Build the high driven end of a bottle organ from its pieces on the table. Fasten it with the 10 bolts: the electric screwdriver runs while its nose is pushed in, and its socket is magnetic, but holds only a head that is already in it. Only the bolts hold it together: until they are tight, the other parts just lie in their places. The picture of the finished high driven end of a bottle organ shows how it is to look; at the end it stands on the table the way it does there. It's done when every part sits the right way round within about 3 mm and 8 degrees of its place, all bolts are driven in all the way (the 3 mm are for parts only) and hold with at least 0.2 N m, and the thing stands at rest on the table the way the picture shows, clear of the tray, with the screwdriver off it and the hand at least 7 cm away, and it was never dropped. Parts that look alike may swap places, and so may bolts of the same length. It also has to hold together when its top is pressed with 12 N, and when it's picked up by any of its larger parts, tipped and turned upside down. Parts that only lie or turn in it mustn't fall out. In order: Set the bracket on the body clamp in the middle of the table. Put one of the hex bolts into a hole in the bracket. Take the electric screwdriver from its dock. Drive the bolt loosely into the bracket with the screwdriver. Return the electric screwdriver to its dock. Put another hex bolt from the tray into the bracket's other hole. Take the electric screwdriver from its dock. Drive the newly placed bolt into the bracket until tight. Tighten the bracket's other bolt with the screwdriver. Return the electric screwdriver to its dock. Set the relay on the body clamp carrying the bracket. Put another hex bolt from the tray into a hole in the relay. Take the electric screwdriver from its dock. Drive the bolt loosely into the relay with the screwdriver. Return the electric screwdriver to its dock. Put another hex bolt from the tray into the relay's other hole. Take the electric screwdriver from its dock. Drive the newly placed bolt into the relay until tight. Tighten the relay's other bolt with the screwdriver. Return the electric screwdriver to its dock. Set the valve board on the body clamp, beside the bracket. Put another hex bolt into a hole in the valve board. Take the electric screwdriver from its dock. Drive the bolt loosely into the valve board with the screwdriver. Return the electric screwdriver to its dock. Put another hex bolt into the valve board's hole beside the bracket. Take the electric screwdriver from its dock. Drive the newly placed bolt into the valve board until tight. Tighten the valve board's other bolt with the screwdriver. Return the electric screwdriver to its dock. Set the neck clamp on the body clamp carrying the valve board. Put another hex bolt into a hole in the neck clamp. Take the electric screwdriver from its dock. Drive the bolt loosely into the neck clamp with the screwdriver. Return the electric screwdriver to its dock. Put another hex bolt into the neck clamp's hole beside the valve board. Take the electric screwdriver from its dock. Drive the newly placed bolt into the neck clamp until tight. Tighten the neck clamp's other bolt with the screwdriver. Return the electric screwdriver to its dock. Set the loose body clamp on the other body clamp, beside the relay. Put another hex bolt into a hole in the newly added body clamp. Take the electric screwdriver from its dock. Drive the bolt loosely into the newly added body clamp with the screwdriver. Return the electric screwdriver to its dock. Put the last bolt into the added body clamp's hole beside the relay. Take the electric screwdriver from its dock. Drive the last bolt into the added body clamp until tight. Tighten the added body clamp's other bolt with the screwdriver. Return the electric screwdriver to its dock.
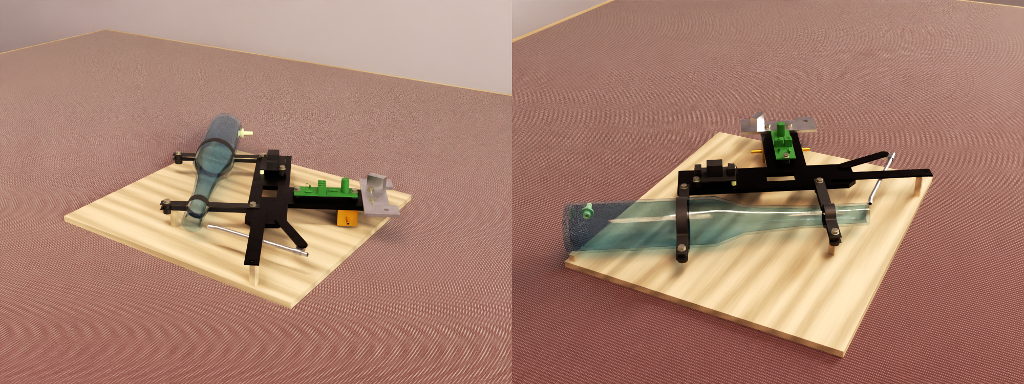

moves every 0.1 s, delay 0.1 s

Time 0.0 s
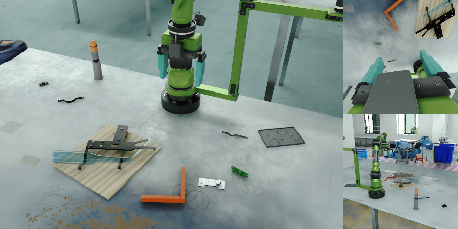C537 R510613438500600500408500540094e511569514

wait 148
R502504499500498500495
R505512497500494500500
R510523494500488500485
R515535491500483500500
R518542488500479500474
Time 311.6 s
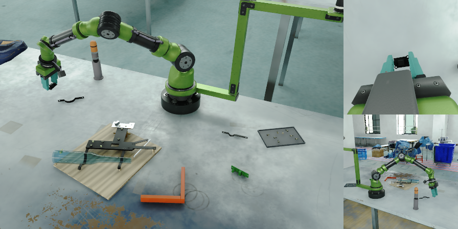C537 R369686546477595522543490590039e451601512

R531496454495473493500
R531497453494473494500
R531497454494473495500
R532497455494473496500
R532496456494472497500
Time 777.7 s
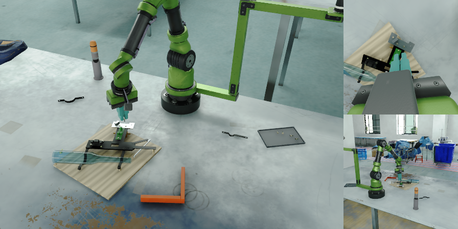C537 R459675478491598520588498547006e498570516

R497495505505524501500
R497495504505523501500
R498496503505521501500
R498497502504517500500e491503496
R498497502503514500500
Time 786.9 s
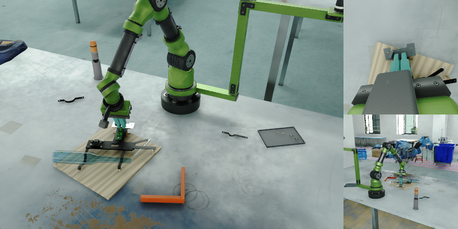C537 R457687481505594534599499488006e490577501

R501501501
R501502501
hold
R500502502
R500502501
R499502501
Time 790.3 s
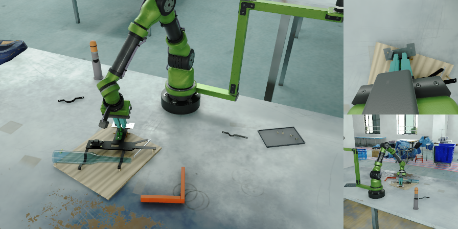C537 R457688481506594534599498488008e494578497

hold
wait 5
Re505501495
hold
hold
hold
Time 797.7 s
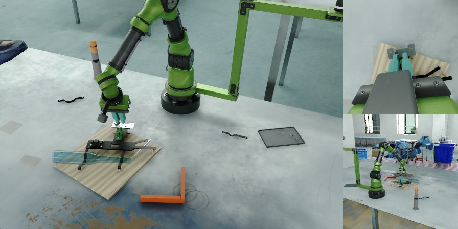C537 R455681482505594533599498490011e497576500

R483468525498490500500
R480468530498489500504
R477469533498487499500
R475471536499486499505
R474473538499486500500
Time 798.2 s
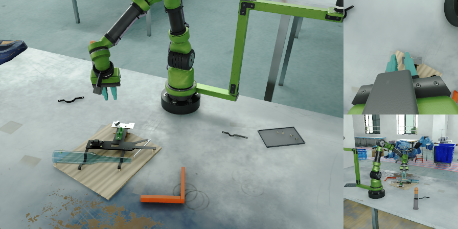C537 R445664497500595530599497511027e500570516

R474476539499486500504
R476478540499486500500
R477478541499486500505
R479478542499486500500
R481479543499486500504
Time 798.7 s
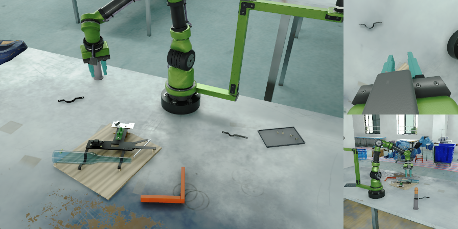C537 R431651518493596526593498536036e503567528

R483480544500485501500
R485482545500485501505
R486483546500485501500
R487485547500486501504
R488488548501486501500
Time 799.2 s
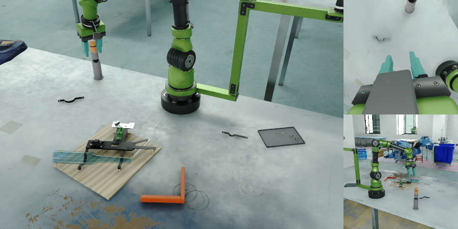C537 R422641542485597521580499560049e506567535

R489490549501485501505
R491491549501485501500
R493493549501485501504
R495496550502485502500
R496498549502486502503
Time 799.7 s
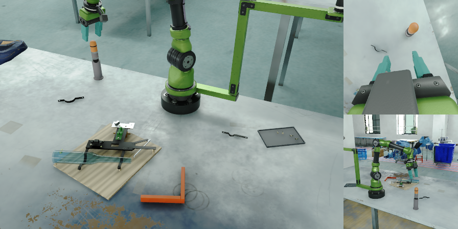C537 R417637568478596517561500579058e503567534

R496501545502487502500
R497514532501490501500
R499533514
R498543503501498500497
R496540501
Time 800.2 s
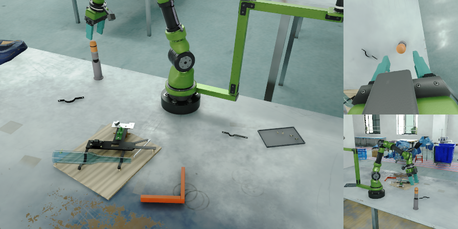C537 R415646585473595514548500588060e491569532

R494534503500500500494
R492530505
R492527505
R493525504
R494521504e481509498
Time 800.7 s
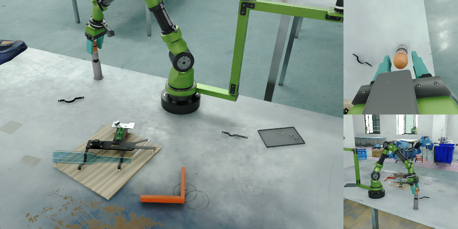C537 R412662587473595514547500588054e480574531

R495517503
R496510502500500500503
R499504501
R500501500
R500500499500500501496
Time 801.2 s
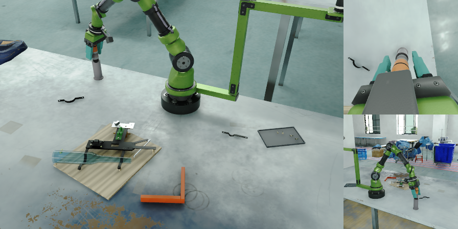C537 R410669588474595514547500588058e473577531

hold
hold
hold
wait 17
R500500501
R499500502
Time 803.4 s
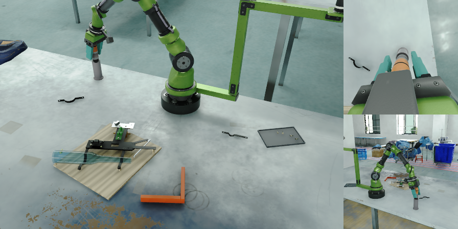C537 R410669588473595514547500588052e473577531

R499500501500500499460
R499500500500500499460
R500500500500500500460
R500500500500500501460
R500500500500500500464
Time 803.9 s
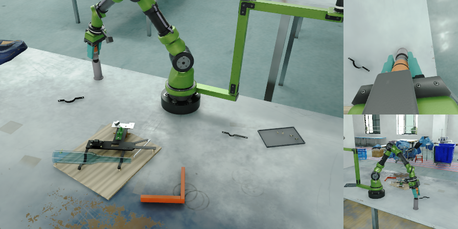C537 R409669588474595514547500588036e473577531

hold
hold
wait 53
R500494500
R500484501
R500472501
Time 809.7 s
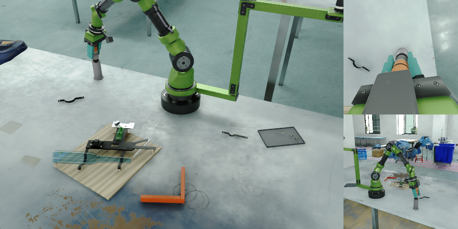C537 R409669588474595514547500588035e473577531

R500464500
R499460500
R501461500
R502465496500499500500
R501471491
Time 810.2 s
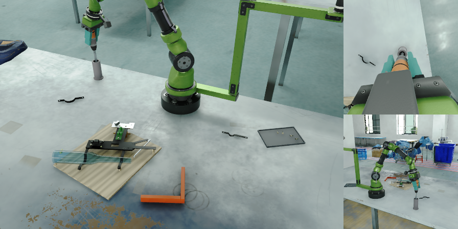C537 R409652589474595515547500588035e481573531

R500480477500497500500
R500490460500494500500
R502497451500493499500
R504498449500493499500
R506499449499493499500
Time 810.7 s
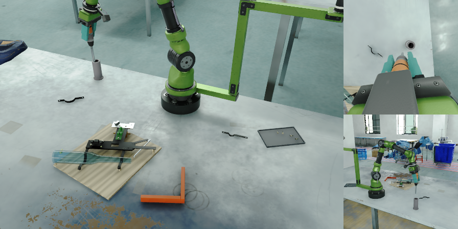C537 R411642573473595513541499591035e493569529

R508500448499492500500
R511502448499492500500
R514503450500493499500
R515503452500493499500
R514502452499493500500
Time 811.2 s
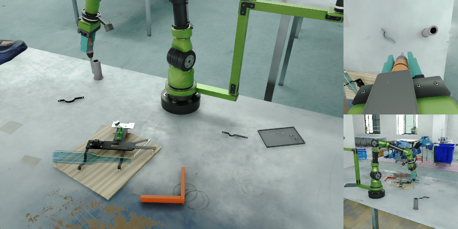C537 R416642546472596509528499596035e507567537

R516503452499492500500
R519504452500492500500
R521504452500492500500
R522504453499493499500
R523505455499493499500
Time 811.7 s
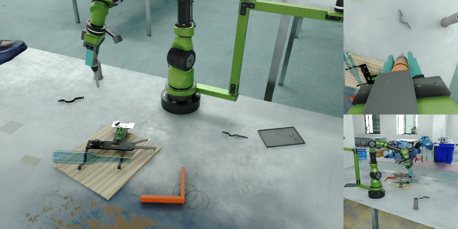C537 R426644520471595505514499599035e513567543

R524507455500492500500
R526507455500492500500
R528507457500492500500
R527508460499492500500
R525509462499492500500
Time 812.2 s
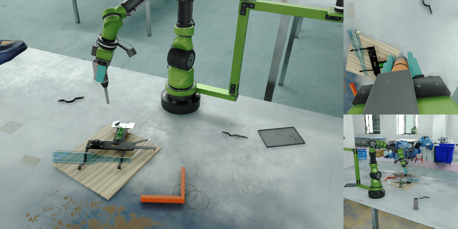C537 R440648497470596501500499600035e514567543

R523508466500493500500
R521507471500494500500
R516506478500495500500
R511504485500496500500
R507501492
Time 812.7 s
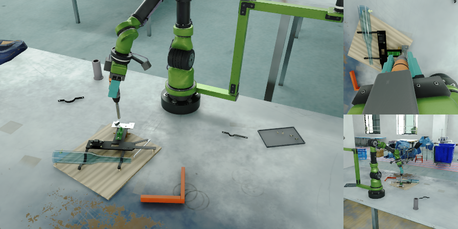C537 R452652480470595497488499599035e512567539

R503500497
hold
hold
hold
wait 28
R500503499
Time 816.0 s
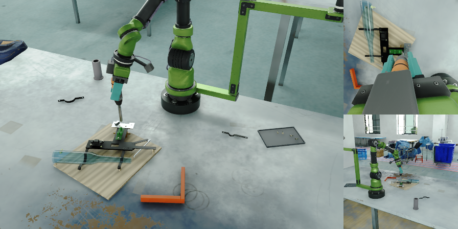C537 R454653478470595497486499599035e512567538

R499509498
R498512498
R499511499
R500509500
R501505500
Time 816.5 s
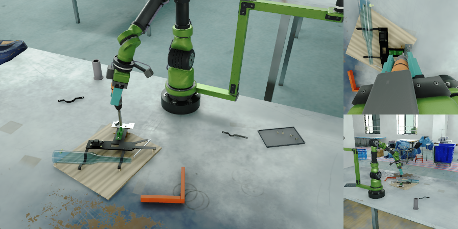C537 R453658478470595497486499599035e511567535

R500502500
hold
R500499500
hold
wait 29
R500501500
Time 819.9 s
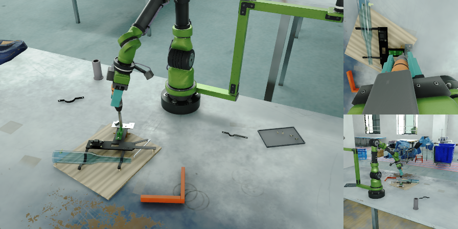C537 R453659478470595497486499599035e511567535

R500502500
R500502500
R500502500
hold
hold
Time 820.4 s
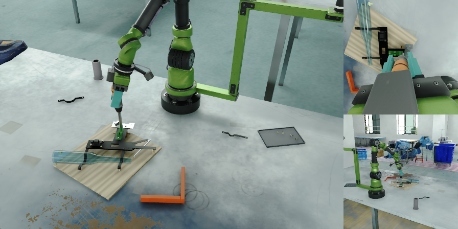C537 R453660478470595497486499599035e510567534

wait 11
R500501500
R500502500
R500503500
R500504501
R500505501
R500505501
hold
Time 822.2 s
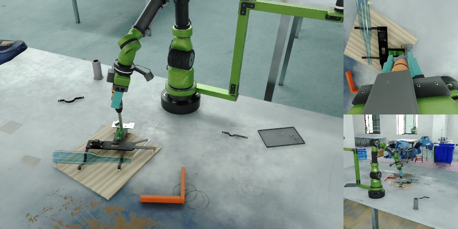C537 R453661478470595497486499599035e510567534

R500504500
hold
hold
R500504501
hold
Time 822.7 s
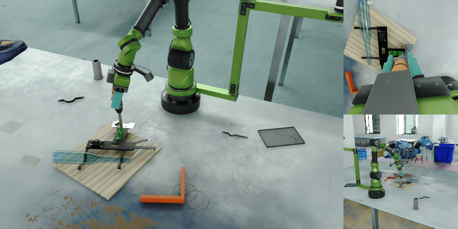C537 R453661478470595497486499599035e510567533

hold
hold
R500504500
hold
hold
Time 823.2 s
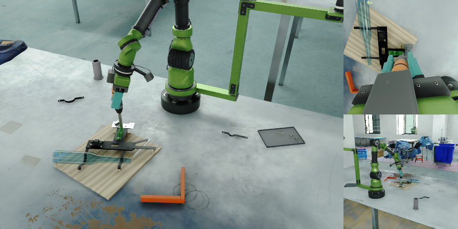C537 R453661478470595497486499599035e510567533

R500504501
hold
hold
hold
R500504500
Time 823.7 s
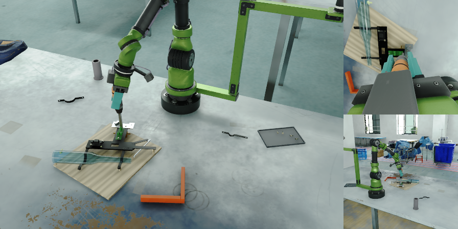C537 R453662478470595497486499599035e510567533

hold
R500504501
R500504501
hold
hold
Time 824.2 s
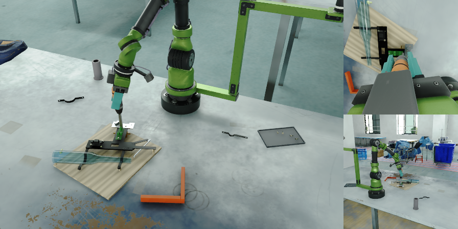C537 R453662478470595497486499599035e510567533

R500504500
hold
hold
R500504501
hold
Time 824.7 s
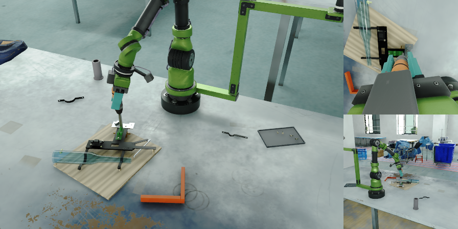C537 R453662477470595497486499599035e510567533

hold
hold
hold
hold
hold
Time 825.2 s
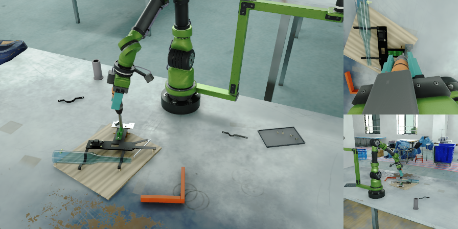C537 R453662478470595497486499599035e510567533

hold
hold
hold
hold
hold
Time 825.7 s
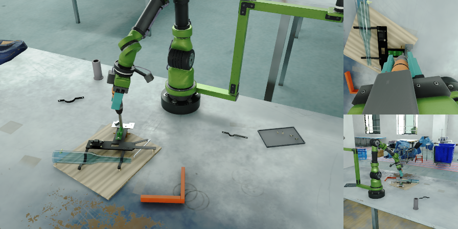C537 R453662478470595497486499599035e510567533

hold
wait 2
R500501500
R500498500
R500499500500497501500
R500500500499495501500
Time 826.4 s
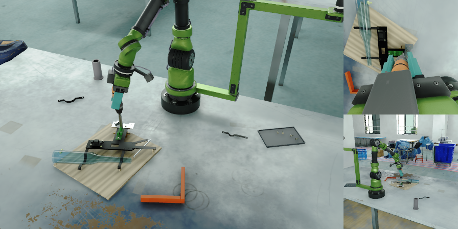C537 R453662478470595497486499599035e510567533

R500499500500496500500
R499498500
R500497500
R500496500
hold
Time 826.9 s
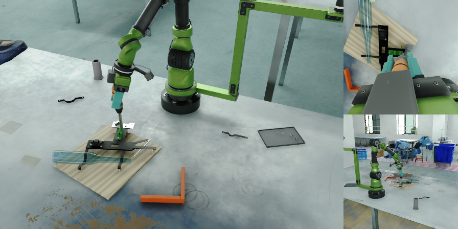C537 R453661478471595495481499598035e510567534

hold
hold
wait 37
R500498500
R500491500
R500484498
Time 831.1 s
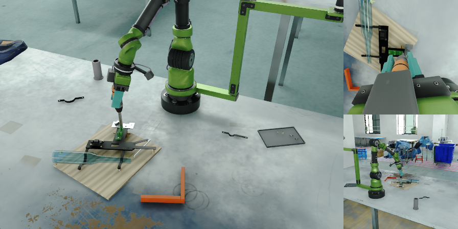C537 R453660478470595495481499598035e510567535

R499484490
R498487480
R498492474
R498496472
R498499477
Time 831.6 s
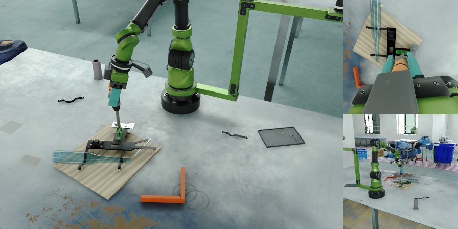C537 R453654469470595496481499598035e509567532

R499499484
R500499492
hold
hold
hold
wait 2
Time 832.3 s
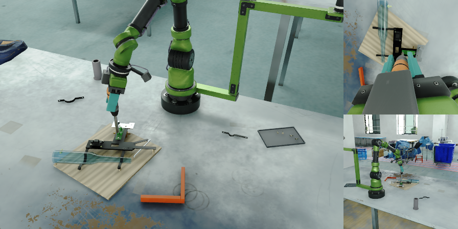C537 R452654463470595495481499598035e507567526

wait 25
R500500500
R500505500
R500511500
R500512500
R500510500
R501507500
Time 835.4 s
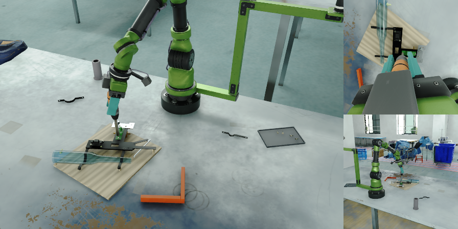C537 R452658463470595495481499598035e507567524

R500504500
R500502500
hold
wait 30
R500500500
R500501500
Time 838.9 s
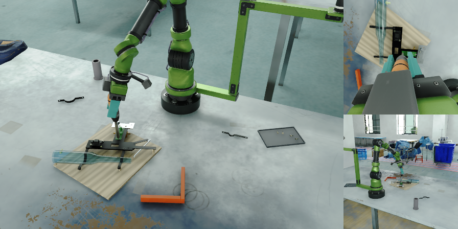C537 R452660463470595495481499598035e506568523

R500502500
R500502500
R500502500
R500503500
R500504500
